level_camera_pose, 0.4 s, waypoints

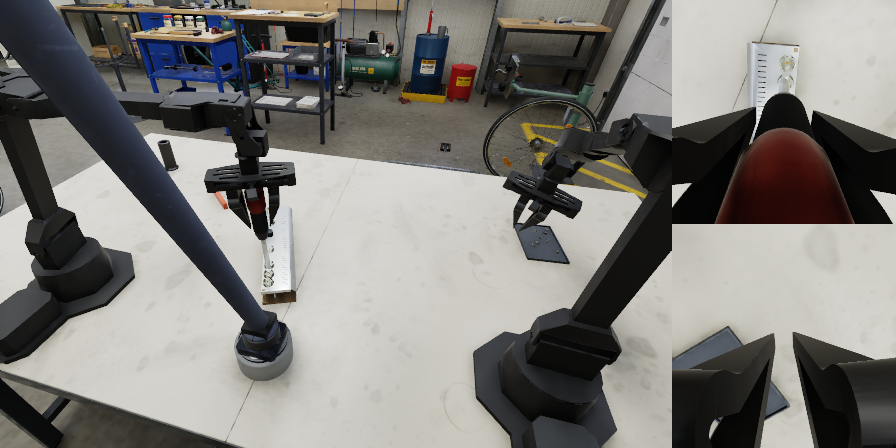R 427 473 626, -12 98 13, -81 -17 56, 11. L -141 381 513, 2 100 0, -99 2 -15, 34. Camera 571, 0 60 80, 100 -1 0
R607618407488598513419483556011 L465595378502600500401502485034

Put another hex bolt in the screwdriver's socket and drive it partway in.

R638633408501600503410499544011 L465595378502600500401502485024
